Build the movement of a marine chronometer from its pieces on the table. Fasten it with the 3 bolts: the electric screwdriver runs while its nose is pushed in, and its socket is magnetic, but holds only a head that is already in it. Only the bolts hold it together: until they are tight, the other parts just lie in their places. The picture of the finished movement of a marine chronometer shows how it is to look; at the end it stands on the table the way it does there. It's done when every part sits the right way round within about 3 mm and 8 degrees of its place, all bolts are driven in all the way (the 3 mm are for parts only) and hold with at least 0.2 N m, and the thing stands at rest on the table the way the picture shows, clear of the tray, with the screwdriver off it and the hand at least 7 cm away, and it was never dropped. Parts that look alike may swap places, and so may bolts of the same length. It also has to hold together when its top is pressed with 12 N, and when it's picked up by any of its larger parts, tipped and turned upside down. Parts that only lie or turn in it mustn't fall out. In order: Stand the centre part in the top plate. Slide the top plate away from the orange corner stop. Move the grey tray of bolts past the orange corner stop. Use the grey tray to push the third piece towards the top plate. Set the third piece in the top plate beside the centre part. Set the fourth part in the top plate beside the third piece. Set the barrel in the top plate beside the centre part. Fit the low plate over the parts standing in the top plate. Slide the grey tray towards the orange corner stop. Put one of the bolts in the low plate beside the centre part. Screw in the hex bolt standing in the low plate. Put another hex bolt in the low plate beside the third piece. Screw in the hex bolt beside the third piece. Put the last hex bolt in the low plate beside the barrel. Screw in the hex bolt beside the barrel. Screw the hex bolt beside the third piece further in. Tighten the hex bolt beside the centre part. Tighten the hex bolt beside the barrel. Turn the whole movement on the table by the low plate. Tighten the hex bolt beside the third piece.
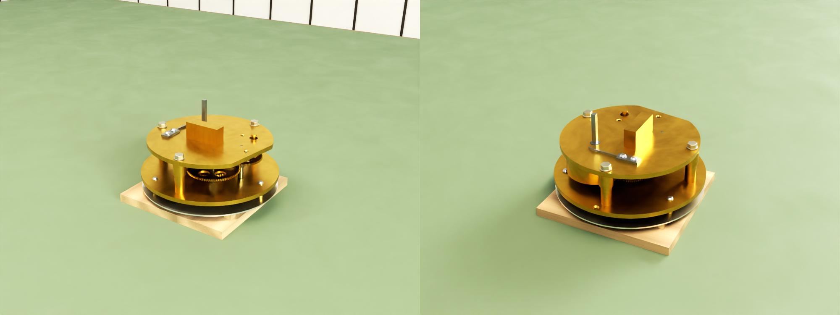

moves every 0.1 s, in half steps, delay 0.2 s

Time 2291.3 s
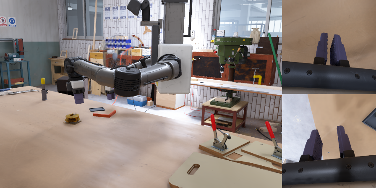C513 R440625749497600502459501409032e514551770 L429578533507600500538497407010e486542485

B468468566
B470473560
B473478553
B477483545
B482487536
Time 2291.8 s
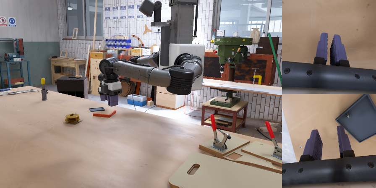C513 R428625738496600501482501402032e493551777 L470578526507600502559497419010e538542494

B486491527
B491495517
hold
hold
hold
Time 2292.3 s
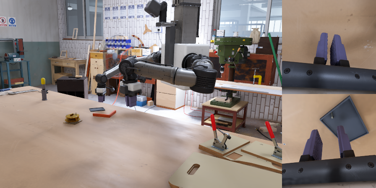C513 R425625731496600501493501400032e483551777 L489578524507600502567497426010e563542501

hold
hold
hold
hold
hold
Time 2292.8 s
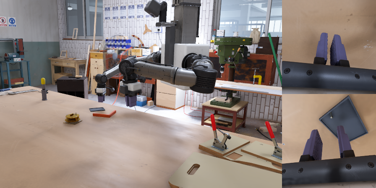C513 R424625731496600501493501400032e483551777 L489578524507600502567497426010e563542501

hold
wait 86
R502504499501500498500
R506512495500498494500
R509520490500494485500
R512520489500492479500
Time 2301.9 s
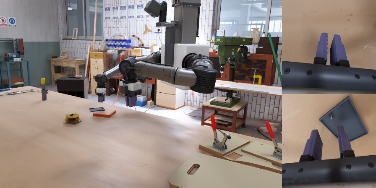C513 R425625731496600501493501400032e483551776 L489578524507600502567497426010e563542501

R513516491499490473500
R509508496501488469500
R506502500501488469500
R504498499499488468500
R506496500499488466495
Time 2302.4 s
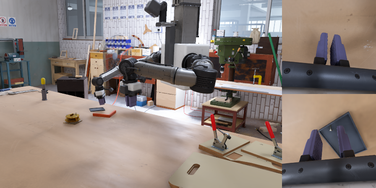C513 R427629729519598502502501400032e479556772 L489578524507600502567497426010e563542501

R506498500499488466500
R504502499498490470500
R504506499499492475500
R504512501499494481495
R502516501499496489500
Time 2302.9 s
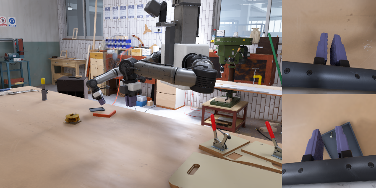C513 R428629729546589503512498401027e472561764 L489578524507600502567497426010e563542501

R502516501500498494495
R500516500501498498500
R500514500500498500496
R500508500
hold
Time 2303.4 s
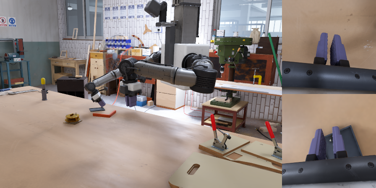C513 R428633729553585504515496401013e469565760 L489578524507600502567497426010e563542501

hold
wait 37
R500502500500500500503
R500504500
R500506500
R500506500
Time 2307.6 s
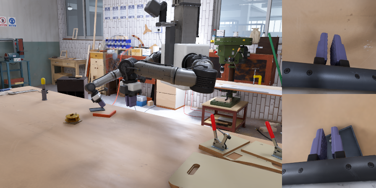C513 R428633729553585505515496401013e469565760 L489578524507600502567497426010e563542501

R500506500500500500503
R500506500500500500495
R500506500
R500506500
hold
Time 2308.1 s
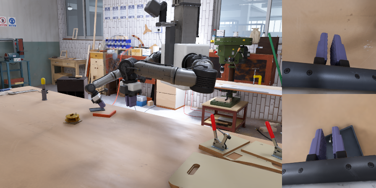C513 R428635729553585505515496401015e469566759 L489578524507600502567497426010e563542501

R500502500
R500500500500500500490
hold
hold
hold
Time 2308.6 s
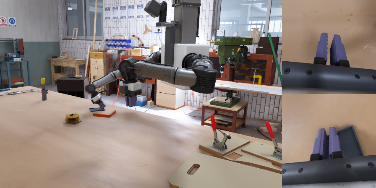C513 R428636729553585505515496401007e469566759 L489578524507600502567497426010e563542501

hold
R498496499
R497494497
R493492496
R489492495
R485496494
R481498493
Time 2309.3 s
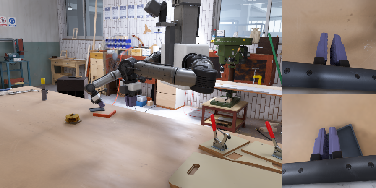C513 R427634728553585505515496401006e469566758 L489578524507600502567497426010e563542501

R479500494
R477500493
R477502493
R479500492
R483502493
